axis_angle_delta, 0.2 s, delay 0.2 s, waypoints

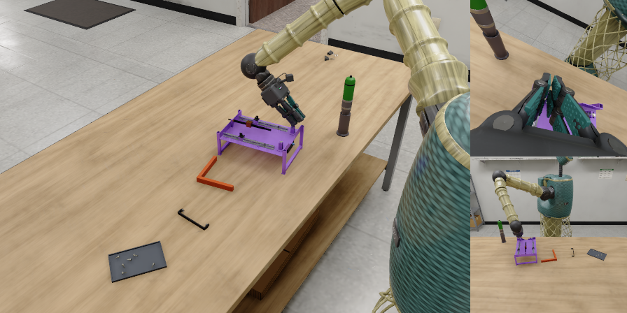R 422 -631 141, -67 21 -72, 30 96 0, 6. Base. Camera 414 646 946, 14 -78 -61, -99 -15 -3

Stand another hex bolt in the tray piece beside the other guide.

position: 0.0 0.1 -0.5; rotation: 0.57 -0.81 0.17 0.3; gripper: 0.0
base: 0.0 0.0 0.0
